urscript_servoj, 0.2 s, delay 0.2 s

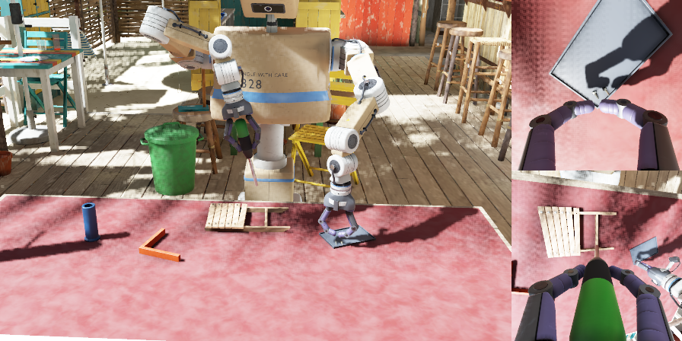R joints 119 15 -111 112 -53 17 101, 346 -64 268, 2 24 -97, 1 97 24, 28, tips 0 -22 145, 0 23 146. L joints 79 11 -114 52 -62 7 23, 467 218 29, 0 -1 -100, 39 92 -1, 5, tips 0 11 130, 0 -10 131. Torso joints 540. Base. Camera 1936 50 828, -93 -5 -37, -5 100 0
servoj([2.0812, 0.2628, -1.9349, 1.9609, -0.9244, 0.3005, 1.7683]) # right
rq_move(198) # right
set_thumb([0.000, -0.022, 0.145]) # right
set_index([0.000, 0.023, 0.146]) # right
servoj([1.3869, 0.1945, -1.9930, 0.9158, -1.0792, 0.1145, 0.3952]) # left
rq_move(245) # left
set_thumb([0.000, 0.011, 0.130]) # left
set_index([0.000, -0.010, 0.131]) # left
set_torso([0.540])
set_base([0.000, 0.000, 0.0000])

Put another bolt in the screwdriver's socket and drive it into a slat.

servoj([2.0818, 0.2653, -1.9343, 1.9623, -0.9242, 0.2997, 1.7671]) # right
rq_move(229) # right
set_thumb([0.000, 0.004, 0.134]) # right
set_index([0.000, -0.016, 0.125]) # right
servoj([1.3674, 0.1766, -2.0029, 0.8756, -1.0636, 0.1223, 0.3823]) # left
rq_move(243) # left
set_index([0.000, -0.011, 0.131]) # left
set_base([0.000, 0.000, 0.0002])
